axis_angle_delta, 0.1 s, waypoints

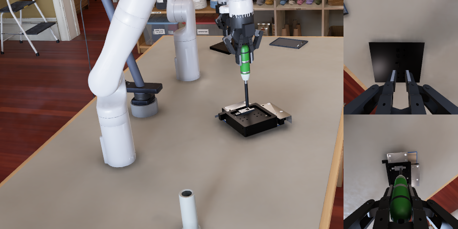R 395 -24 236, 2 -2 -100, 76 64 0, 31. L 135 682 82, 0 0 -100, -51 -86 0, 20. Camera 810 -1582 851, -36 82 -44, 93 35 -12

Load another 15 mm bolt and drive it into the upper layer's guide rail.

right position: 0.1 -0.1 -0.3; rotation: 0.27 0.20 0.94 0.4; gripper: 0.0
left position: 0.0 0.0 0.0; rotation: 0.49 0.05 -0.87 0.2
